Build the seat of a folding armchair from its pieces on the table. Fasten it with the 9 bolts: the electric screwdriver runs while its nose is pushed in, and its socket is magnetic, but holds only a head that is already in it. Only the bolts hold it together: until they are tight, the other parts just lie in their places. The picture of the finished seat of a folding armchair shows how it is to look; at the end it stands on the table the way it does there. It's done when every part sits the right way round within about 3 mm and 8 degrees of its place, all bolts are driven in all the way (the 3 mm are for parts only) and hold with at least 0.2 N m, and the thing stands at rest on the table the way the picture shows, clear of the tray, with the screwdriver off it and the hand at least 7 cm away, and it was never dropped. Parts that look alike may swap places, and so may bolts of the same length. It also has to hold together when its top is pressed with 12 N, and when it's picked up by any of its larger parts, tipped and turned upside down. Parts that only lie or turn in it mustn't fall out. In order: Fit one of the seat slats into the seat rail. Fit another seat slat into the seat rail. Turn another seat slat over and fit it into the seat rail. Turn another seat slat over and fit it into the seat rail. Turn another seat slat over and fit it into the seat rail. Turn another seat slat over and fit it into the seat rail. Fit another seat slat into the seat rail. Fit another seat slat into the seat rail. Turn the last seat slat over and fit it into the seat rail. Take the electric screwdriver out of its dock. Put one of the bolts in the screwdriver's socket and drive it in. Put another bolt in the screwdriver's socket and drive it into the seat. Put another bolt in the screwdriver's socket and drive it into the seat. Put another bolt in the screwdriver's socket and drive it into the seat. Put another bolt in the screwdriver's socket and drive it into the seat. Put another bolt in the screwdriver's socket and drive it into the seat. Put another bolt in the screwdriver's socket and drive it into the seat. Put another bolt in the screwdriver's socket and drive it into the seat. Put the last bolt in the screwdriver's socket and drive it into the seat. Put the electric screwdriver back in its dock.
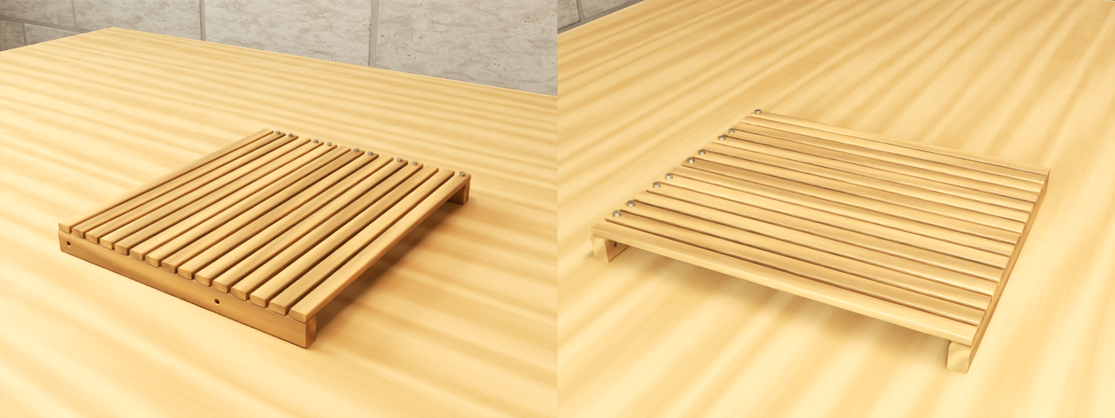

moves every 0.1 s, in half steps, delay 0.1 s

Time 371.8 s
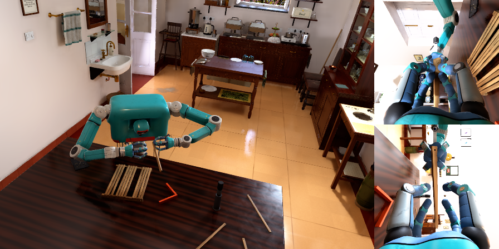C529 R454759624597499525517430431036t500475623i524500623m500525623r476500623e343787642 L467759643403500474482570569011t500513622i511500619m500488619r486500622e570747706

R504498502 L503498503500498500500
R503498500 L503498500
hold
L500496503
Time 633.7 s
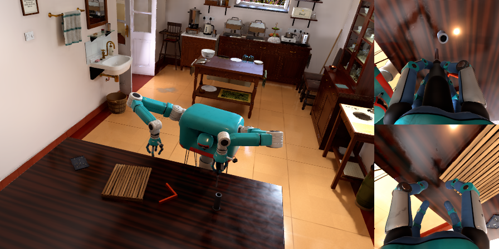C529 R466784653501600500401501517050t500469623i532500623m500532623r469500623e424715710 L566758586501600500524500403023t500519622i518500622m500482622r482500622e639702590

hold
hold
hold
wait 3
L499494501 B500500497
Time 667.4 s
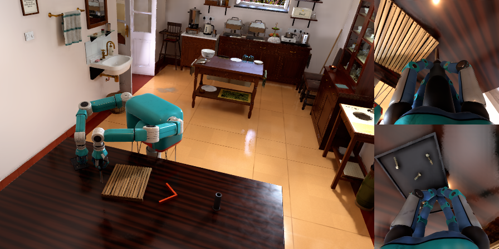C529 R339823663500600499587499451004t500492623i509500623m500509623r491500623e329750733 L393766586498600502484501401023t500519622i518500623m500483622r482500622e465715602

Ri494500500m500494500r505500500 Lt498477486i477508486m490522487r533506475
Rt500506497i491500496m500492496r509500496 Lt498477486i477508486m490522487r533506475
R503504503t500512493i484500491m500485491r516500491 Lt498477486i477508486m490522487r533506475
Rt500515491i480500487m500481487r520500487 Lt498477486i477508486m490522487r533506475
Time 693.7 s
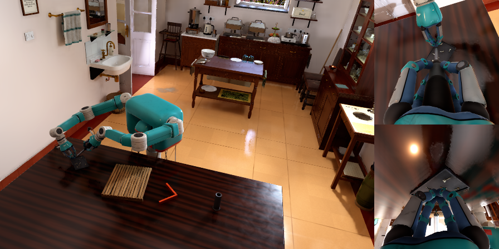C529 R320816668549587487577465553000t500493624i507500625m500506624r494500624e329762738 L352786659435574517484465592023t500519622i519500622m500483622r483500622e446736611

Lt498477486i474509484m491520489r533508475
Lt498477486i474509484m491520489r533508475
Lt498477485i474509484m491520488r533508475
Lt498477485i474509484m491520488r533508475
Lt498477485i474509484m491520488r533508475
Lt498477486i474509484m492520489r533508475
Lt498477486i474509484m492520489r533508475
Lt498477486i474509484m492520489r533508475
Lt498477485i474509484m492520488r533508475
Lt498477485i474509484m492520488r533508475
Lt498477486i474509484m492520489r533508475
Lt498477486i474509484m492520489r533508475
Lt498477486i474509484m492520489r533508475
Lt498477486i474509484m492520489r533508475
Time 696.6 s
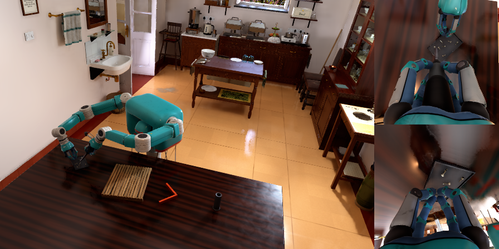C529 R322816665540591489592461508009t500488623i511500623m500511623r489500623e329760738 L360784644446583514450454574023t500519622i519500622m500483622r483500622e454734605

R515494483531580509500 L551484411525440468500t499477486i474509484m492521488r533508476
R516494485529580511500e500484489 L552484412522440468500t499477486i474509484m492521488r533508476
R515492486527580511500 L552486415519438468500t499477485i474509484m492521488r532508476
R513494485524582511500 L550488417515438469500t499476485i473509484m492521488r532508476
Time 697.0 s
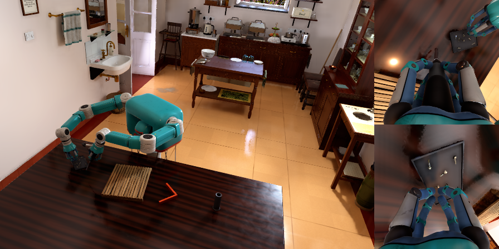C529 R324815662529595492583471454012t500488623i513500623m500512623r488500623e329757735 L370783627460591512418459539023t500519622i519500622m500483622r483500622e461731601

R515494483521584513500 L548486416514436471500t499477485i473509483m492521488r533508475
R513494485519584515500 L546484418511434471500t499477486i473509484m492521488r533508475
R513494485517582515500 L545486416506434472500t499477486i473509484m492521488r533508475
R512494486512582513500e508488479 L543486418504436472500t499477485i473509483m492521488r532508475
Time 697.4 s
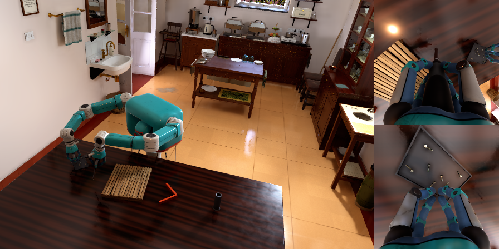C529 R327815658515599496535491407012t500488623i513500623m500513623r488500623e330755732 L382781606479598508403481484023t500519622i519500622m500483622r483500622e465727599

R512496486510580513500 L545486419502438473500t499477485i473509483m492521488r532508475
R512496489507568513500 L539486433499448479500t499477485i473509483m492521488r533508475
R510496493504548510500 L530490453498462486500t499477485i473509483m492521488r533508475
R507494496501528507500 L518492475497478491500t499477486i473509483m492521488r533508475
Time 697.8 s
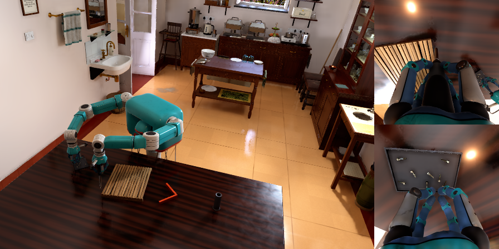C529 R329815655503600499479500402012t500488623i513500623m500513623r488500623e332753728 L391779589496600504418499442023t500519622i519500622m500483622r483500622e465725599

R503496500500512503500 Lt499477486i473509483m492521488r532508476
Lt499477486i473509483m493521488r532508476
Lt499477486i473509483m493521488r532508476
Lt499477486i473509483m493521488r532508476
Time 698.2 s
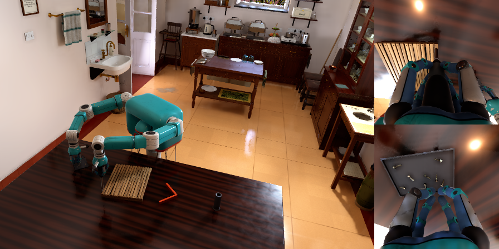C529 R330814654500600499467499406012t500488623i513500623m500513623r488500623e332753727 L394778586499600503424502435023t500519622i519500622m500483622r483500622e465724600

Lt499477486i473509483m493521488r532508476
L501494501t499477486i473509483m493521488r532508476
Lt499477486i473509483m493521488r532508476
Lt499477486i473509483m493521488r532508476
Lt499477486i473509483m493521488r532508476
Lt499477486i473509483m493521488r532508476
Lt499477486i473509483m493521488r532508476
Lt499477486i473509483m493521488r532508476
Lt499477486i473509483m493521488r532508476
Lt499477486i473509483m493521488r532508476
Lt499477486i472509483m493521488r532508476
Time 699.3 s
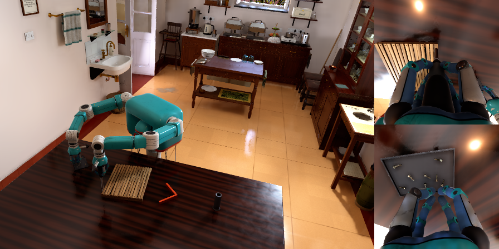C529 R329814654501600499467499406012t500488623i513500623m500513623r488500623e332753727 L393778586499600503424501435023t500519622i519500622m500483622r483500622e465724600

Lt499477486i472509483m493521488r532508476
Lt499477486i472509483m493521488r532508476
Lt499477486i472509483m493521488r532508476
Lt499477486i472509483m493521488r532508476
Lt499477486i472509483m493521488r532508476
Lt499477486i472509483m493521488r532508476
Lt499477486i472509483m493522488r532508476
Lt499477485i472509482m493522487r532508476
Lt499477486i472509482m493522487r532508476
Lt499477486i472509482m493522487r532508476
Lt499477486i472509482m493521487r532508476
Lt499477486i472509482m494521487r532508476
Lt499477486i472509482m494521488r532508476
Lt499477486i472509482m494521488r532508476
Lt499477486i472509482m494521488r532508476
Lt499477486i472509482m494521488r532508476
Lt499477486i472509482m494521488r532508476
L502498496t499477486i472509482m494521488r532508476
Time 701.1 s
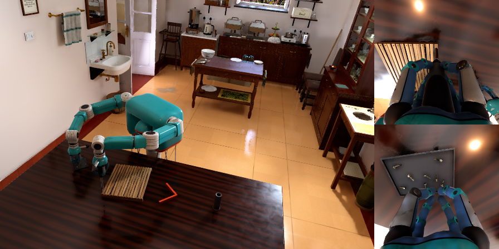C529 R329814654501600499467499406012t500488623i513500623m500513623r488500623e332753727 L393778586499600503424501435023t500519622i519500622m500483622r483500622e465724600

L502504490t499477486i472509482m494521488r532508476
L502506490t499477486i472509482m494521488r532508476
L501506499t499477486i472509482m494521488r532508476
L501504504t499477486i472509482m494521488r532508476
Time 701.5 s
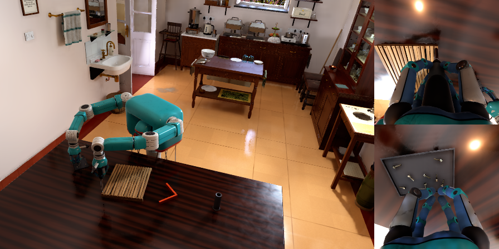C529 R329814654501600499467499406012t500488623i513500623m500513623r488500623e332753727 L393780584499600503424501435023t500519622i519500622m500483622r483500622e464725600

L501502504t499477486i472509482m494521488r532508476
Lt499477486i472509482m494521488r532508476
Lt499477486i472509482m494521488r532508476
Lt499477486i472509482m494522488r532508476
Lt499477486i471509482m494522488r532508476
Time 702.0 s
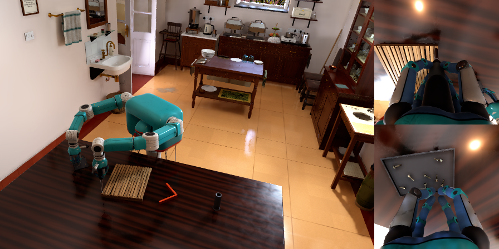C529 R329814654501600499467499406012t500488623i513500623m500513623r488500623e332753727 L393781584499600503424501435023t500519622i519500622m500483622r483500622e464726600

Lt499477486i471509482m494522488r532508477
Lt499477486i471509482m494522488r532508477
Lt499477485i471509481m494522487r532508476
Lt499477486i471509481m494522487r532508476
Lt499477486i471509481m494522487r532508476
Lt499477486i471509481m494522487r532508476
Lt499477486i471509482m494522488r532508477
Lt499477486i471509481m494522487r532508477
Lt499477486i471509481m494522487r532508476
Lt499477486i471509481m494522487r532508476
Lt499477486i471509481m495522487r532508477
Lt499477486i471509481m495522487r532508477
Lt499477486i471509481m495522487r532508477
Lt499477486i471509481m495522487r532508476
Lt499477486i471509481m495522487r532508477
Lt499477486i471509481m495522487r532508477
Lt499477486i471509481m495522487r532508477
L503496503t499477486i471509481m495522487r532508477
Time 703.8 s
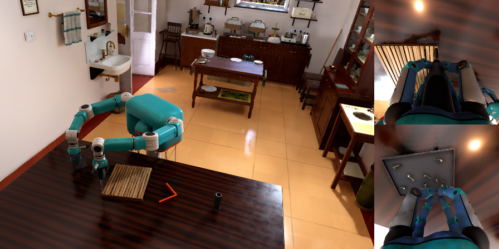C529 R329814654501600499467499406012t500488623i513500623m500513623r488500623e332753727 L393781584499600503424501435023t500519622i519500622m500483622r483500622e464726600

L503498503t499477486i471509481m495522487r532508477
L501500501t499477486i471509481m495522487r532508477
L500500503t499477486i471509481m495522487r532508477
Lt499477486i471509481m495522487r532508477
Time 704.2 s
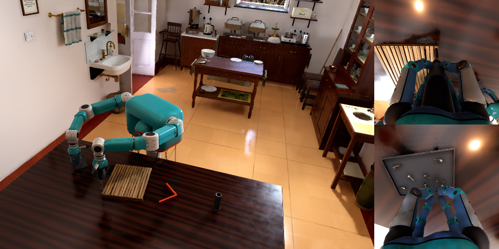C529 R330814654501600499467499406012t500488623i513500623m500513623r488500623e332753727 L394782584499600503424501435023t500519622i519500622m500483622r483500622e465726599

L501498504t499477486i471509481m495522487r532508477
Lt499477486i471509481m495522487r532508477
L503498503t499477486i471509481m495522487r532508477
L503498503t499477486i471509481m495522487r532508477
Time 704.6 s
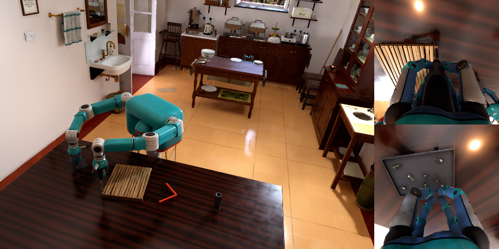C529 R330814654501600499467499406012t500488623i513500623m500513623r488500623e332753727 L393782585499600503424501435023t500519622i519500622m500483622r483500622e464726599

L501498501t499477486i471509481m495522487r532508477
L501498501t499477486i471509481m495522487r532508477
L500498503t499477486i471509481m495522487r532508477
L501498501t499477486i471509481m495522487r532508477
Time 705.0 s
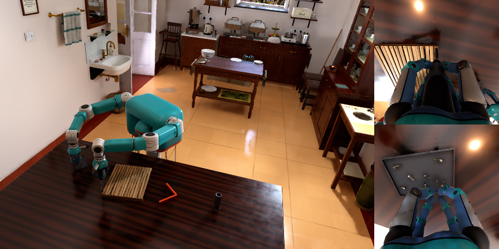C529 R329814654501600499467499406012t500488623i513500623m500513623r488500623e332753727 L393783585499600503424501435023t500519622i519500622m500483622r483500622e465727599

Lt499477486i470509481m495522487r532508477
Lt499477486i470509481m495522487r532508477
Lt499477486i470509480m495522487r532508477
Lt499477486i470509480m495522487r532508477
Lt499477486i470509480m495522487r532508477
Lt499477486i470509480m495522487r532508477
Lt499477486i470509480m495522487r532508477
L501496501t499477486i470509480m496522487r532508477
Lt499477486i470509480m496522487r532508477
L503498503t499477486i470509480m496522487r532508477
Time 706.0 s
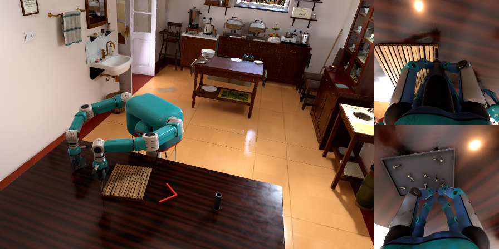C529 R329814654501600499467499406012t500488623i513500623m500513623r488500623e332753727 L393783585499600503424501435023t500519622i519500622m500483622r483500622e465727599

L503498503t499477486i470509480m496522487r532508477
L503498500t499477486i470509480m496522487r532508477
L503498500t499477486i470509480m496522487r532508477
L501500501t499477486i470509480m496522487r532508477
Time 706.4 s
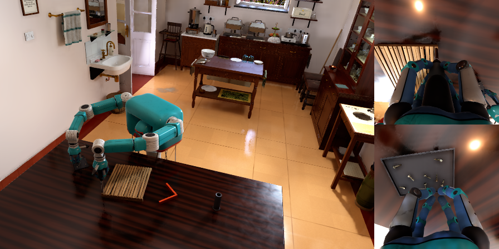C529 R329814654501600499467499406012t500488623i513500623m500513623r488500623e332753727 L394784585499600503424501435023t500519622i519500622m500483622r483500622e465727599

L501502501t499477486i470509480m496522487r532508477
L501502501t499477486i470509480m496522487r532508477
Lt499477486i470509480m496522487r532508477
Lt499477486i470509480m496522487r531508478
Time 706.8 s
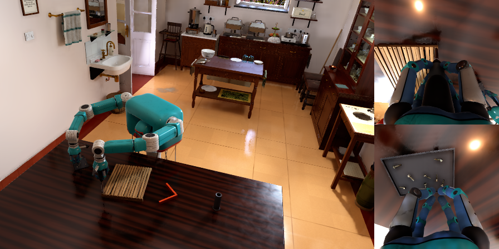C529 R329814654501600499467499406012t500488623i513500623m500513623r488500623e332753727 L394785585499600503424501435023t500519622i519500622m500483622r483500622e465728599

Lt499477486i470509480m496522487r532508478
Lt499477486i470509480m496522487r532508477
Lt499477486i470509480m496522487r532508477
Lt499477486i470509480m496522487r532508477
Lt499477486i470509480m496522487r532508477
Lt499477486i470509480m496522487r532508477
Lt499477486i470509480m496522487r532508477
Lt499477486i470509480m496522487r532508477
Lt499477486i470509480m496522487r532508477
Lt499477486i470509480m496522487r531508477
Lt499477486i470509479m496522486r531508477
Lt499477486i470509480m496522487r532508477
Lt499477486i470509480m496522487r532508477
Lt499477486i470509480m496522487r532508477
Lt499477486i470509480m496522487r531508478
Lt499477486i470509480m496522487r531508478
Lt499477486i470509480m496522487r532508477
Lt499477486i470509480m497522487r532508477
Lt499477486i470509479m497522487r532508477
Lt499477486i470509480m497522487r531508478
Lt499477486i470509480m497522487r531508478
Lt499477486i470509479m497522487r532508477
Lt499477486i469509479m497522487r532508477
Lt499477486i469509479m497522487r532508477
Lt499477486i469509479m497522487r531508478
Lt499477486i469509479m497522487r531508478
Lt499477486i469509479m497522487r531508477
Lt499477486i469509479m497522487r531508477
Lt499477486i469509479m497522487r531508478
Lt499477486i469509479m497522487r531508478
Lt499477486i469509479m497522487r531508478
Lt499477486i469509479m497522487r531508478
Lt499477486i469509479m497522487r531508478
Lt499477486i469509479m497522487r531508478
Li469509479m497522487r531508478
Li469509479m497522487r531508478
Li469509479m497522487r531509478
Li469509479m497522487r531509478
Li469509479m497522487r531509478
Li469509479m497522487r531509478
Li469509479m497522487r531509478
Li469509479m497522487r531509478
Li469509479m497522487r531509478
Li469509479m497522487r531509478
Li469509479m497522487r531509478
Li469509479m497522487r531509478
Li469509479m497522487r531509478
Li469509479m498522487r531509478
Li469509479m498522487r531509478
Li469509479m498522487r531509478
Li469509479m498522487r531509478
Li469509479m498522487r531509479
Li469509479m498522487r531509479
Li469509479m498522487r531509479
Li469509479m498522487r531509478
Li469509479m498522487r531509479
Li469509479m498522487r531509479
Li469509479m498522487r531509479
Li469509479m498522487r531509479
Li469509479m498522487r531509479
Li469509479m498522487r531509479
Li469509479m498522487r531509479
L500498503i469509479m498522487r531509479
L500500503i469509479m498522487r531509479
L500504503i469509479m498522487r531509479
L501508501i469509479m498522487r530509479
L501508501i468509478m498522487r530509479
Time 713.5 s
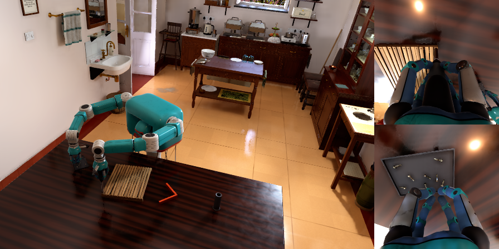C529 R330814654500600499467499406012t500488623i513500623m500513623r488500623e332753727 L393785585499600503424501435023t500519622i519500622m500483622r483500622e464728599

L501506501i468509478m498522487r530509479
L501508501i468509478m498522487r530509479
Li468509478m498522487r530509479
L501508501i468509478m498522487r530509479
